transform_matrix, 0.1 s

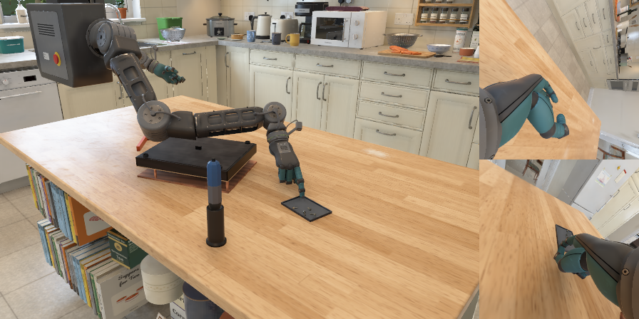R 226 -835 2, -3 -9 -100, -53 -84 9, 0, tips 33 78 95, 28 113 120, 6 40 64, -10 38 59. L 514 72 179, 0 -100 0, -71 0 71, 17, tips 17 -25 106, 17 -69 107, 6 -44 74, -10 -40 66. Base. Camera -602 -1475 521, 64 66 -38, 72 -70 -1
right matrix: 0.846 -0.532 -0.030 0.226 -0.533 -0.842 -0.087 -0.835 0.021 0.090 -0.996 0.002; gripper: 0.000; thumb: 0.033 0.078 0.095; index: 0.028 0.113 0.120; middle: 0.006 0.040 0.064; ring: -0.010 0.038 0.059
left matrix: 0.708 -0.707 0.004 0.514 0.007 0.000 -1.000 0.072 0.707 0.708 0.005 0.179; gripper: 0.017; thumb: 0.017 -0.025 0.106; index: 0.017 -0.069 0.107; middle: 0.006 -0.044 0.074; ring: -0.010 -0.040 0.066
base: 0.000 0.000 0.000

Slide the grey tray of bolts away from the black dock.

right matrix: 0.852 -0.523 -0.015 0.257 -0.523 -0.851 -0.037 -0.814 0.006 0.040 -0.999 -0.011; thumb: 0.033 0.077 0.095; index: 0.030 0.079 0.126; middle: 0.006 0.040 0.065
left matrix: 0.707 -0.707 0.004 0.514 0.007 0.001 -1.000 0.072 0.707 0.707 0.005 0.178
